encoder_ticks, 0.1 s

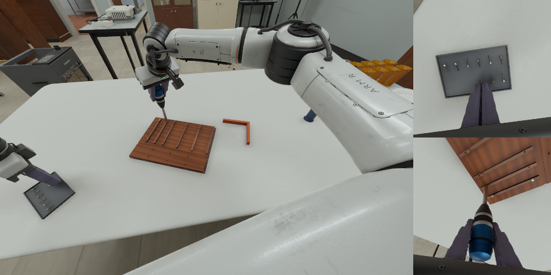R joints 98 10 -98 63 -99 61 -143, 685 -7 163, 50 18 -85, -34 94 -1, 37. L joints 60 57 -57 81 73 -94 -33, 505 411 26, 0 0 -100, 79 61 0, 2. Torso joints 288. Base. Head -20 50. Camera 143 -26 492, 60 -22 -77, -34 -94 0
3162,2165,931,2765,923,2746,423,37,2728,2691,1402,2969,2877,975,1671,2,288,0,0,2048,1821,2618

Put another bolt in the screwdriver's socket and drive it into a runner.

3162,2165,933,2764,927,2748,421,27,2728,2692,1402,2970,2877,974,1671,0,288,0,0,2048,1821,2618
